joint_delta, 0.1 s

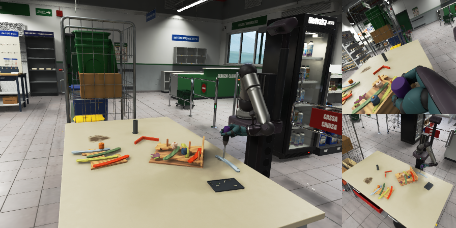R joints -45 50 23 100 114 -103 47, 417 227 174, 84 -30 -45, -28 -95 11, 3, tips 18 41 123, 23 59 124, 7 59 124, -10 43 55, -22 42 51. Torso joints 642. Base. Camera 1220 1292 573, -40 -89 -22, -92 40 3

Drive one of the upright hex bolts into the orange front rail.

R490495489501506505500497t499507497i499497500m499498499r500500500l500500500 B500500500
